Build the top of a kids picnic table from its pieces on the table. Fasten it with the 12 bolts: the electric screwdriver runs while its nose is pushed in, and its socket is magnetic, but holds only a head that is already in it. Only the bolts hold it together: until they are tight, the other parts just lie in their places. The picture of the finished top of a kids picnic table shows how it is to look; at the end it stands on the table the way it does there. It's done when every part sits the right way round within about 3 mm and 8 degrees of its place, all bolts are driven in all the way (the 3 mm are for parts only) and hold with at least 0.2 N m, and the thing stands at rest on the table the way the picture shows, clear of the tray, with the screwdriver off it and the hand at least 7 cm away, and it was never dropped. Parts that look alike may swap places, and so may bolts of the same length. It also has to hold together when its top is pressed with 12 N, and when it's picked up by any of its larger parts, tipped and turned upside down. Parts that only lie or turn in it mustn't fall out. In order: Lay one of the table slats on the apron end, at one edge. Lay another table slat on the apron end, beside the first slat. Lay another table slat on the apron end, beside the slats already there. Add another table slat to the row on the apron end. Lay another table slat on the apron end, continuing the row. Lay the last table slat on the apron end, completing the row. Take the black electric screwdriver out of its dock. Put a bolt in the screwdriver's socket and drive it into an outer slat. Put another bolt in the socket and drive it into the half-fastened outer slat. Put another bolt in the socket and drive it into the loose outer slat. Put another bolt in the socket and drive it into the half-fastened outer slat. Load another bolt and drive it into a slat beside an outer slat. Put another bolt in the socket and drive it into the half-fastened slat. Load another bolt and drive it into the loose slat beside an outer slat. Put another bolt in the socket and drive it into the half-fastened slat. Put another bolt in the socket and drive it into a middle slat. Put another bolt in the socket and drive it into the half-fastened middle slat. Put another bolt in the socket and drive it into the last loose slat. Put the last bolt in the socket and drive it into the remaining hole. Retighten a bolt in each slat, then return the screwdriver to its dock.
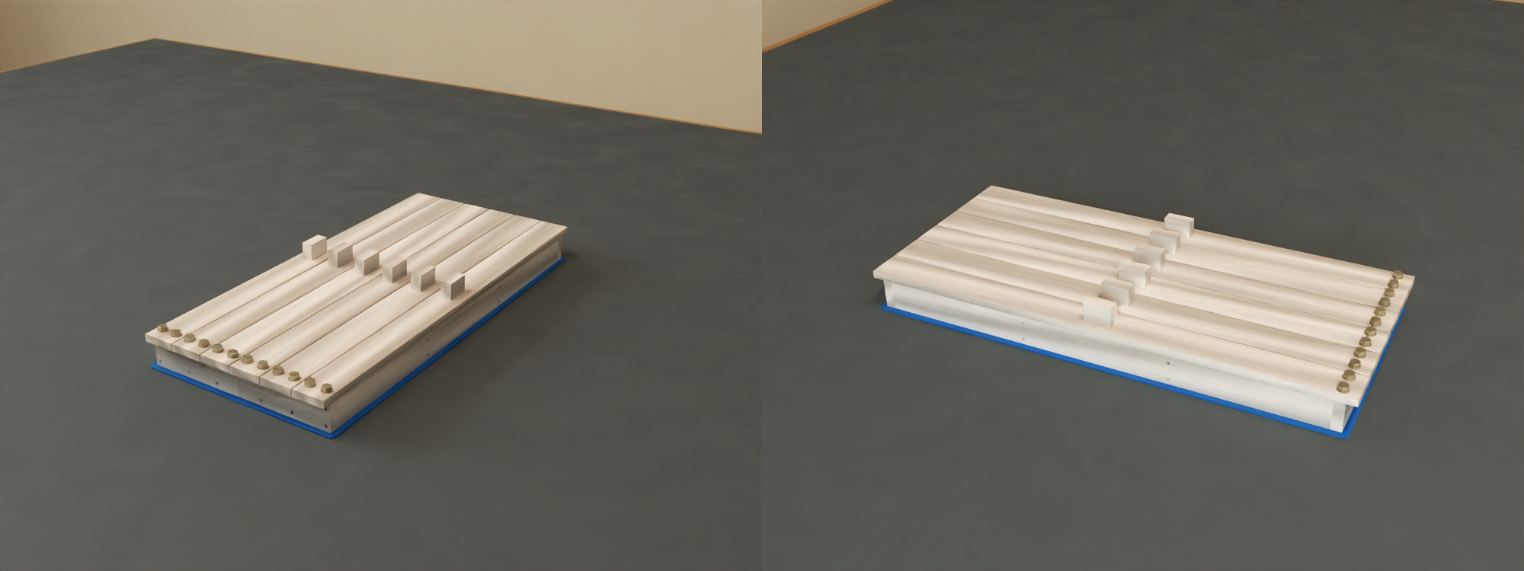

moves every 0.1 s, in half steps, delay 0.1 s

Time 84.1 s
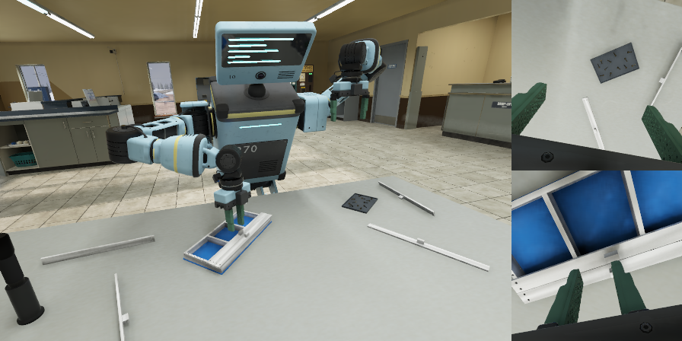C519 R480601418503600495564502576034e402535431 L584532480500600500597500523110e628485543

R473500460490534490500
R473500460491534492500
R474500457489536492500
R474502457487536493500e481496511
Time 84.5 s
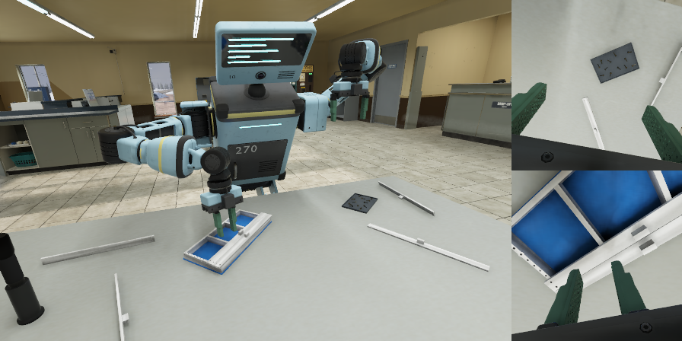C519 R474600409508599487582501557034e395535435 L584532480500600500597500523110e628485543

R472502458487534493500
R470500459488534495500
R470498459488536495500
R470500459486536496500
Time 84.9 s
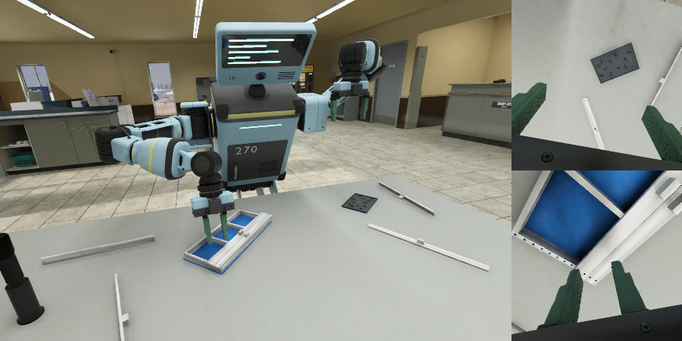C519 R468600400507597476594501533034e391535437 L584532480500600500597500523110e628485542

R470500459486534499500
R468500459486534499500
R468500459487534498500
R468500459487536501500
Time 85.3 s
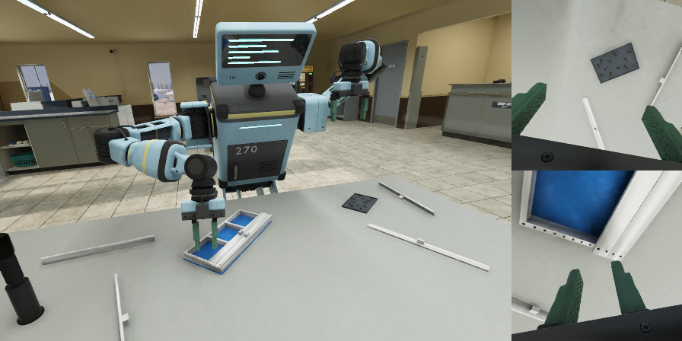C519 R461600391501594465600501507034e390536438 L584532480500600500597500523110e628485543

R468498460487534501500
R468498460487534501500
R467498461486536503500
R467500461486536503500
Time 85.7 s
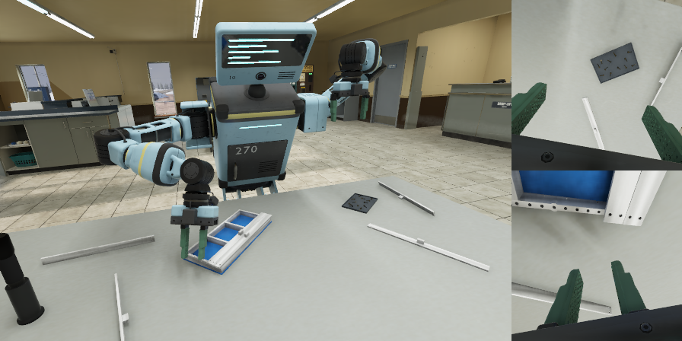C519 R454600382491590457598501480034e390537438 L584532480500600500597500523110e628485542

R466500460487534505500
R464498461488534507500
R466498464488534507500e523498487
R468500463488534507500
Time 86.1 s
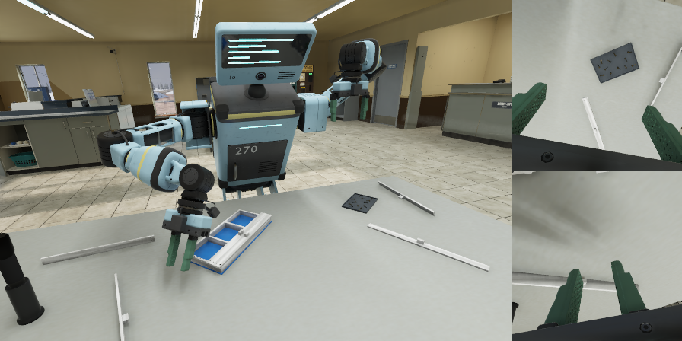C519 R447600373475585453589501455034e394539436 L584532480500600500597500523110e628485542

R467500461488536507500
R466500464489534509500
R466498464490534510500
R465500467490536510500
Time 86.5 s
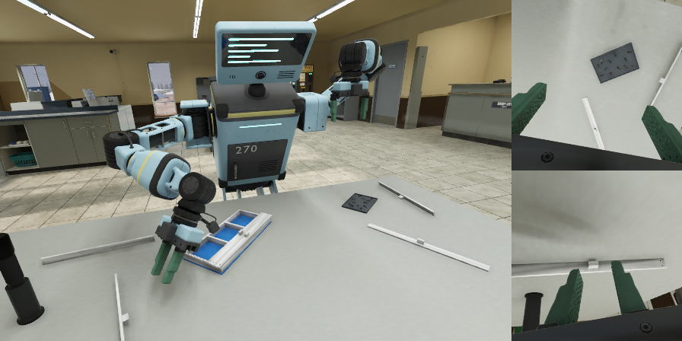C519 R439600365459579455574500433034e400539433 L584532479500600500597500523110e628485542

R468508468492534509500
R472526470493530508500
R478538478495522507500
R489538488496512505500
